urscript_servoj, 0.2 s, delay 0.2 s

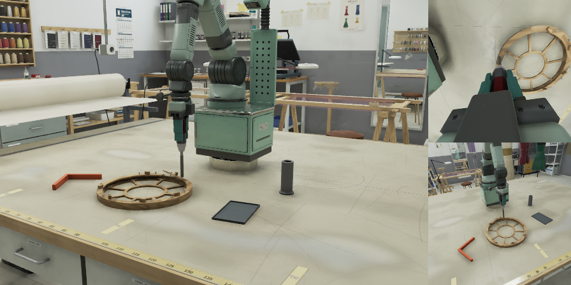R joints 3 24 2 141 -3 15 -99, 306 -33 172, 0 0 -100, 98 21 0, 32. Camera 1460 827 465, -83 -52 -22, -53 85 0
servoj([0.0460, 0.4250, 0.0402, 2.4532, -0.0563, 0.2613, -1.7363])
rq_move(169)

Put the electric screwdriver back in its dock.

servoj([0.0511, 0.4158, 0.0448, 2.4531, -0.0542, 0.2709, -1.7392])
rq_move(252)
